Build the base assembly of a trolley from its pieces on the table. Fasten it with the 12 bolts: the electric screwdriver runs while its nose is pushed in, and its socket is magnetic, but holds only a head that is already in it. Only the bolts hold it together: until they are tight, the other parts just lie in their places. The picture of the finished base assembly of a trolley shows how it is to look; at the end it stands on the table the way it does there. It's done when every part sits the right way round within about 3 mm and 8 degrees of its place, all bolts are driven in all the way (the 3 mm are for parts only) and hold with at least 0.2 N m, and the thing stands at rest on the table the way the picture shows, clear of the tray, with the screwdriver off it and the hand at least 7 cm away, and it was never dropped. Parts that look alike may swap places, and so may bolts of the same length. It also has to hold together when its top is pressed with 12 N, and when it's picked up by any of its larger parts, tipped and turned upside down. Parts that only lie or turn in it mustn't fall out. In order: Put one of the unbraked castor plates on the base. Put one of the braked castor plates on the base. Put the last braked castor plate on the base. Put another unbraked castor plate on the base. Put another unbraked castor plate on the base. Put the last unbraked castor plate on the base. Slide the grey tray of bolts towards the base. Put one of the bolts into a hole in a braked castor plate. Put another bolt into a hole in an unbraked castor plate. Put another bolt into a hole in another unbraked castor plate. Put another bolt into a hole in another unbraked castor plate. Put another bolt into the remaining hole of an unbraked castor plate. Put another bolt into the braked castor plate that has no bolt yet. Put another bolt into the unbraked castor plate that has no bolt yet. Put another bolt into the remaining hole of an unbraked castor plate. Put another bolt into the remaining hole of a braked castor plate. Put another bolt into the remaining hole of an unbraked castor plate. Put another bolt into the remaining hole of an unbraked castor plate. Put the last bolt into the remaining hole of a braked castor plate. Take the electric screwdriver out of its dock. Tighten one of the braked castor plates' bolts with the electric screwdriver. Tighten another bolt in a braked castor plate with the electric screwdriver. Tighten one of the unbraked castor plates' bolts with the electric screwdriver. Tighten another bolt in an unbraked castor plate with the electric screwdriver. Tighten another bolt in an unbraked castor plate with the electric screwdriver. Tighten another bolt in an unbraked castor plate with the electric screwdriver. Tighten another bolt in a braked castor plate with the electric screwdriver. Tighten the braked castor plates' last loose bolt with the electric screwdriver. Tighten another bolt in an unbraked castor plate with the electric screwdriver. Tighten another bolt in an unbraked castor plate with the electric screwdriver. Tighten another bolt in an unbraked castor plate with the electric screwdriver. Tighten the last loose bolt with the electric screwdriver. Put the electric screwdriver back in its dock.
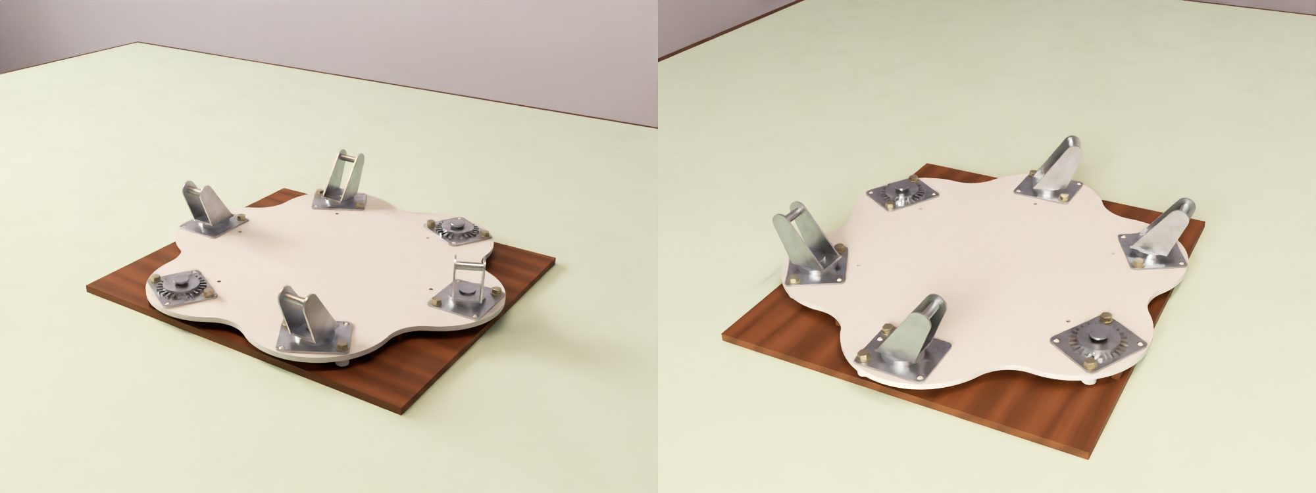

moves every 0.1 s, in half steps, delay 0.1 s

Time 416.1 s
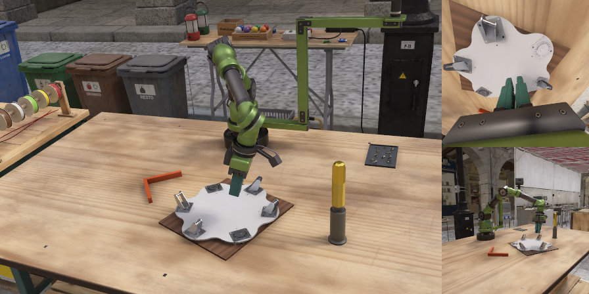C527 R495671518471596503488500401010e493585586

R594502539500436511500
R594502541498436510500
R594504541496436509500
R594506539496436509500e524482522
R597508538497436507500
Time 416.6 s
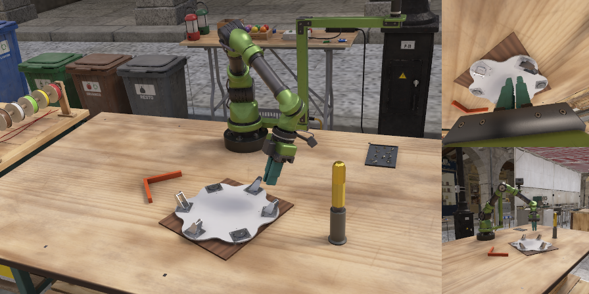C527 R520672529466592482547500411010e501578594

R596508540496436505500
R599506543497434503500
R599504543497434503500
R601504544497434501500
R602504546498436499500
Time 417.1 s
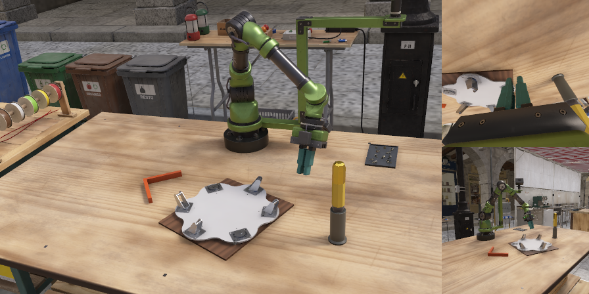C527 R546674540480590461589500454010e508575599

R602506546500436500500
R598508547500434500500e509506493
R597508549501434498500
R599508549501434498500
R601508550500434500500
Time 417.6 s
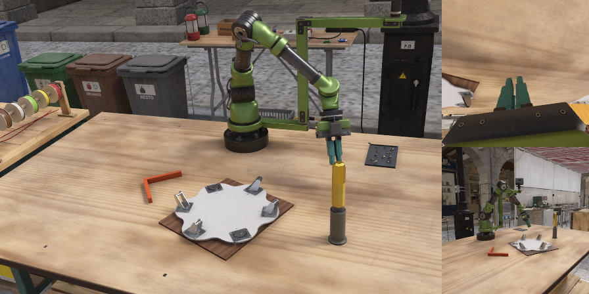C527 R573675552506590456599500514010e512576597

R600508552500434500500
R596510550500434500500
R591516546500434500500
R582526543500436500500
R573534539501438498500e523548453
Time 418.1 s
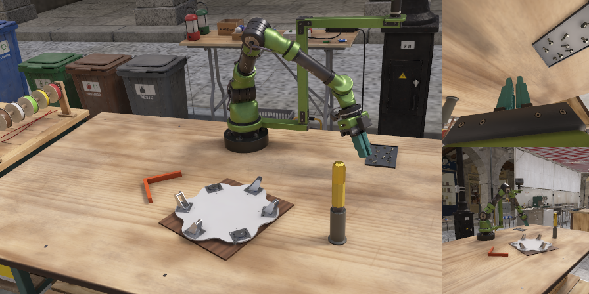C527 R599679565530590468573501569010e519584589

R562540535501446498500
R546538526500458500500
R530532516500470500500
R516522508501484498500
R507514505500494500500
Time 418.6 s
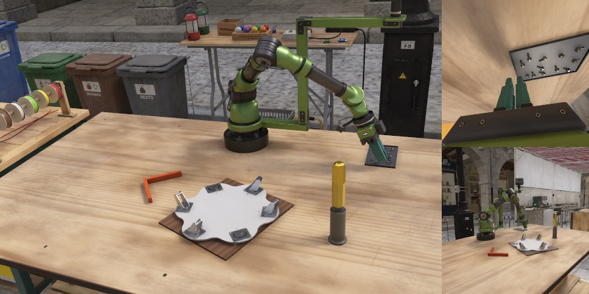C527 R612689573540590483540500592010e524594581

hold
hold
hold
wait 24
R501504498
R501510498
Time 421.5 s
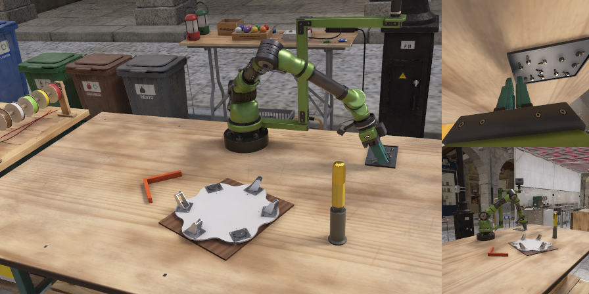C527 R612690573540590483539500592010e525595581

R500512500
R500512500
R500510500
R500506500
hold
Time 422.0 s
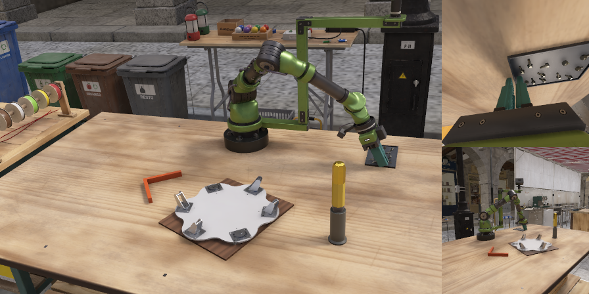C527 R612692573540590483539500592010e526596581

R500502500
R500502500501500498490
hold
hold
hold
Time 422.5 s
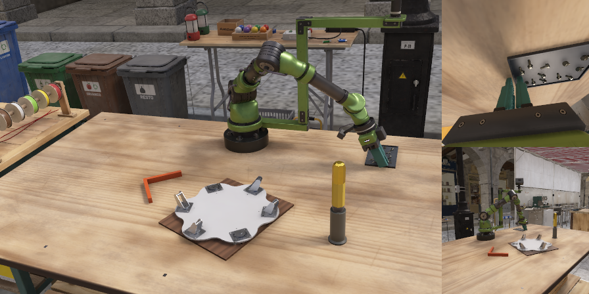C527 R612693573541590483539500592003e525596580

hold
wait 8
R496504499
R491506494500502500500
R482508485499506502500
R470510473499510502500
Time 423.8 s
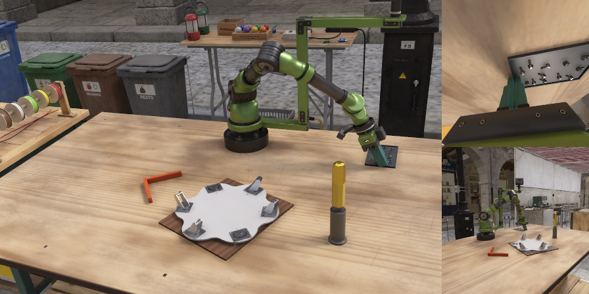C527 R612693573542589483539499592003e525595580

R455510461499516504500e476496495
R444510452498520506500
R437510447498522506500
R431510447498524506500
R428510448498524506500
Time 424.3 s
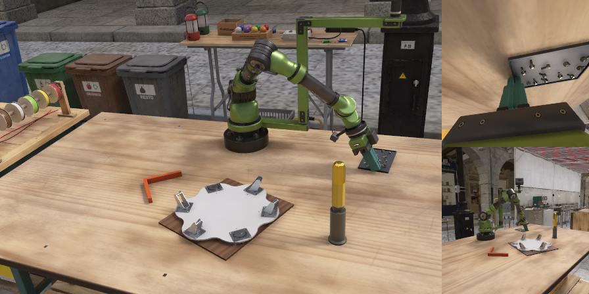C527 R602693565540589479552497586003e518593580

R427508450498522506500
R426508454497522507500
R426508454498522506500
R427508456499520504500
R424508459498522506500
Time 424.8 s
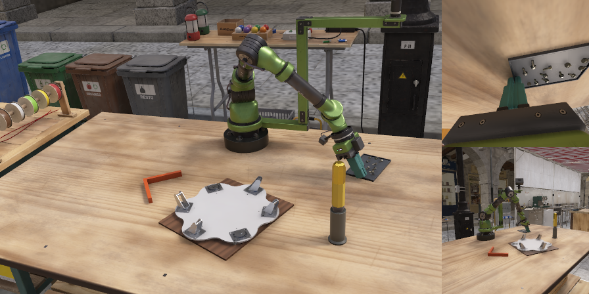C527 R587693557536589473565497576003e510589582

R424508464497522507500
R419508466498522506500
R422510469500522506500
R420510473500524506500e469490509
R417510476500524506500
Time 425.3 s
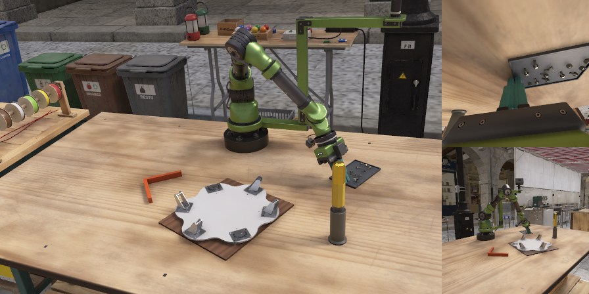C527 R571693550530589466577498564003e503585586

R423508483500520504500
R426508486500520504500
R425508488500522504500
R425508490500522504500
R424508492500520504500
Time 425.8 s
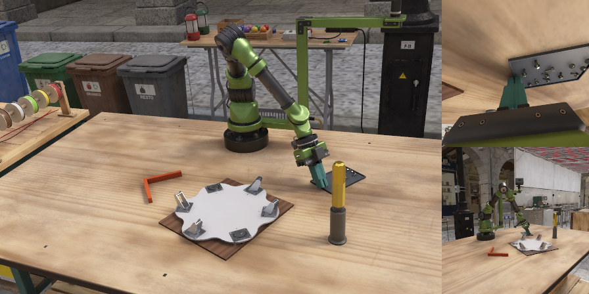C527 R554693548523589462587499550003e495581591

R425508494500520504500
R424510496501520503500
R430510498501518503500
R435510501500518504500
R450510502502514505500
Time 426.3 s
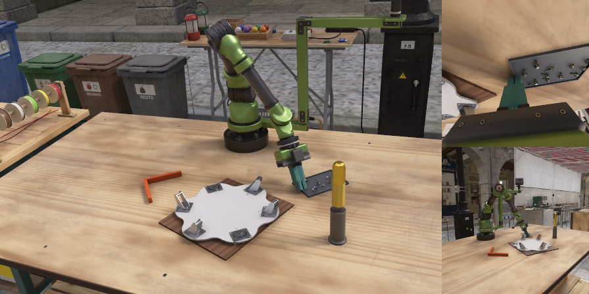C527 R539693547518589458593498536003e489579596

R463510501502510505500
R477508499
R489502500500506504515
R494500500500504504507
hold
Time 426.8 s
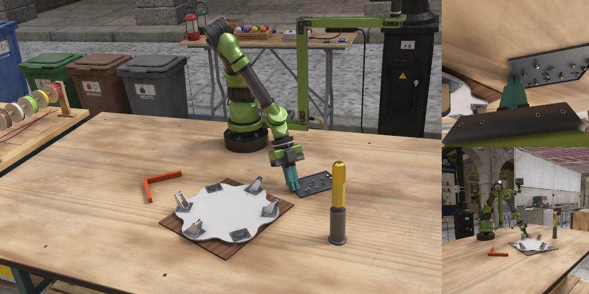C527 R535693548515590458595499532003e489578597

hold
hold
hold
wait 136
R501496498
R501492498502500501500
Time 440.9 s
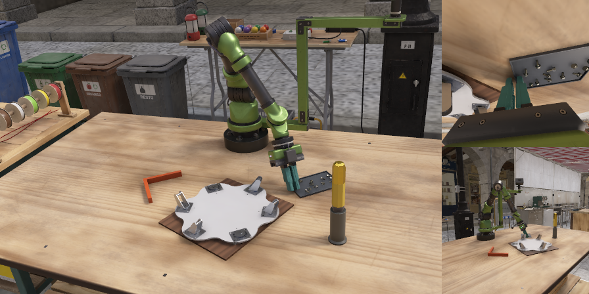C527 R535693548514590458595500532010e489578597

R497490501509500504500e503492510
R499488504517498507505
R502486505524496509500e474512490
R505488510534494513500
R505492515542494514500
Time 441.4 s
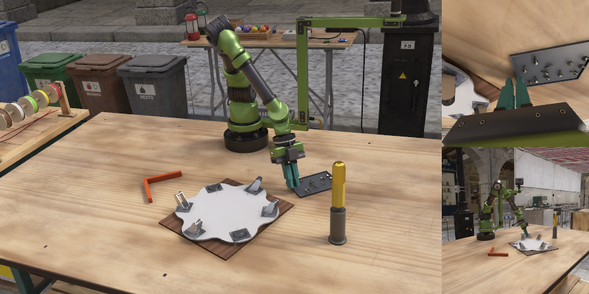C527 R535690548509596472594501534011e486579596

R510494519547492518500
R511496521548492519500
R508498523548492521500
R506498522547492523500
R507498520547492523500
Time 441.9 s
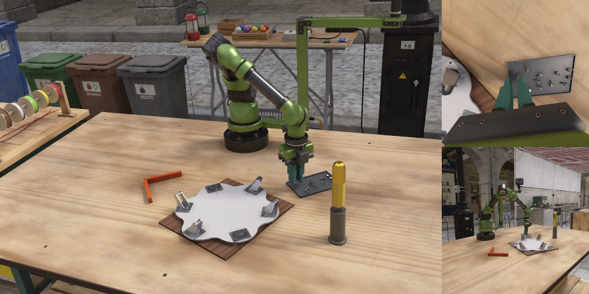C527 R538688554494599515592500540015e490590583

R507496520545492522500
R508496518545492522500
R508496518546492525500
R508498518546492526500
R509498516544492526500
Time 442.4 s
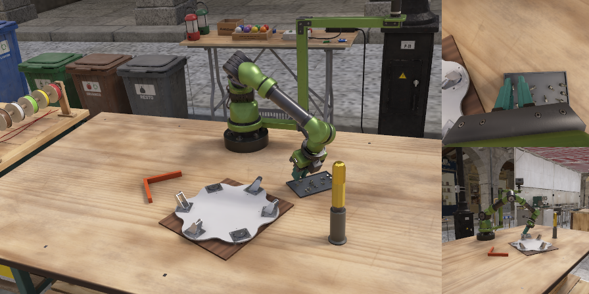C527 R540687559472580553588500547015e507604572

R508502514540494524500
R505504509533494519500
R504506506526496515500
R502506505517498511500
R501508503509498506500
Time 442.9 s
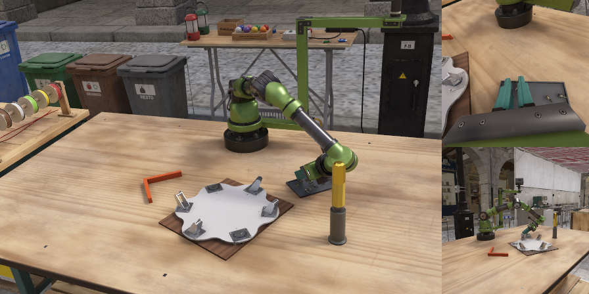C527 R542688561457554572586500551015e523617568

hold
hold
hold
hold
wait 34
R498502499502502501500
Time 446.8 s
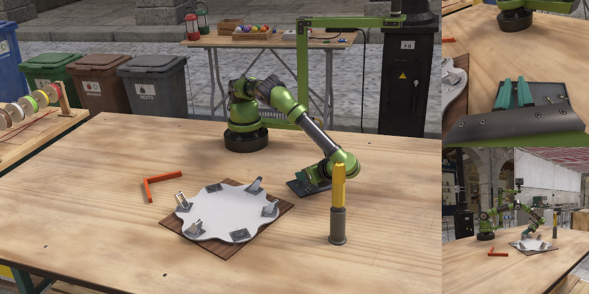C527 R542688561456552573586500552015e523617568

R498506499502506501500
R498510499500508500500
R498510499500506500500
R499510502500504500500
R499508502
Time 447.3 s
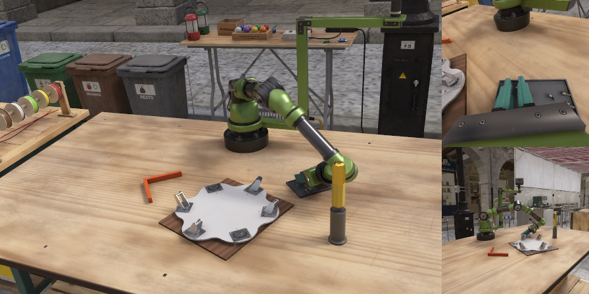C527 R542691561459552575588500547015e522619567

hold
hold
R500500500500500500497
hold
hold
R500500500500500500497
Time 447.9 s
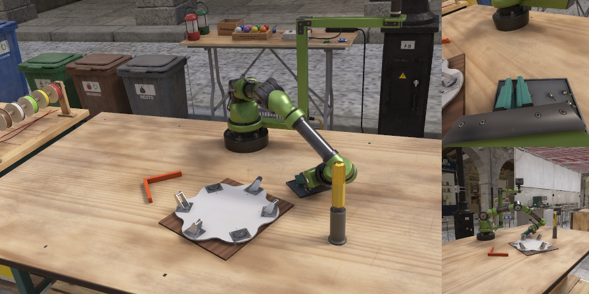C527 R542691561460552576588500547012e522620567

hold
R500500500500500500497
hold
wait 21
R500496500
R499490497498502499500
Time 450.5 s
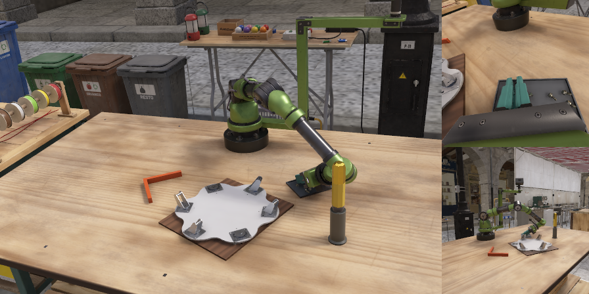C527 R542691561460552576588500547008e522619567

R491480490494506498500e475482499
R484468481487514495500
R476454467480524492500
R469446458474532490500
R460444448466538489500
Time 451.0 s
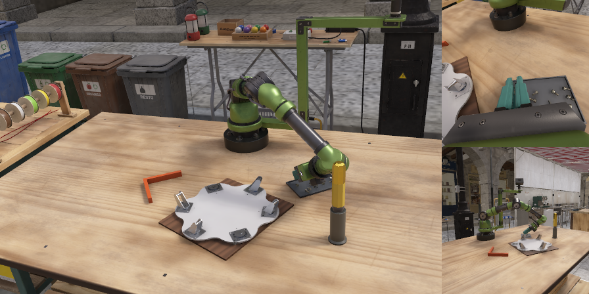C527 R538683556472562574594500535008e510609569

R454446441461542489500
R450452435460544493500
R447460432460544497500
R445472431460544499500
R442482430458544503500e448468533
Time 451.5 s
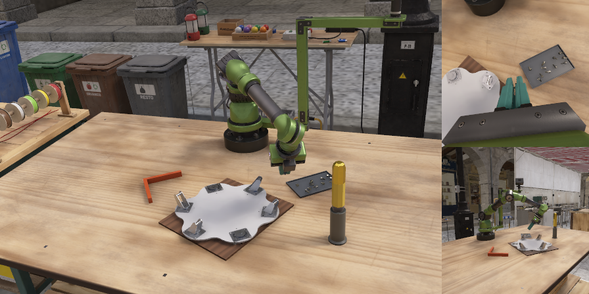C527 R525670539502586551600500496008e492595578

R439488425458544507500
R441492419460544510500
R441498419460544514500
R443506422461544517500
R444518424462542520500
